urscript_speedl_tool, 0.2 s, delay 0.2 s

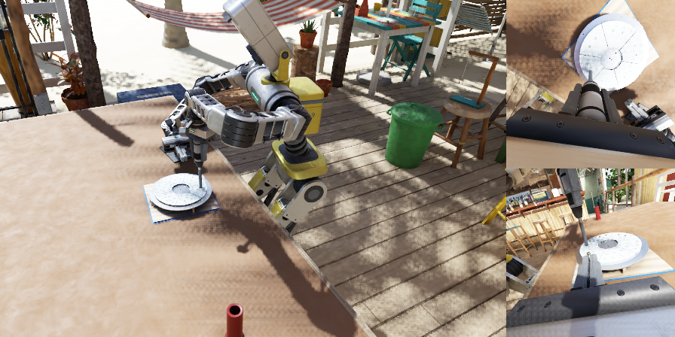R -236 792 1249, 40 12 -91, -91 0 -41, 2. L -158 699 1115, 0 100 0, -81 0 58, 33. Base. Camera 873, 2 55 83, 100 -4 0

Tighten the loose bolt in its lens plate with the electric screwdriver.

speedl(in_tool([0.000, 0.000, 0.000, 0.00, 0.00, 0.00]), a=5) # right
rq_move(255) # right
speedl(in_tool([0.000, 0.000, 0.000, 0.00, 0.00, 0.00]), a=5) # left
rq_move(201) # left
set_base([0.000, 0.000, 0.00])
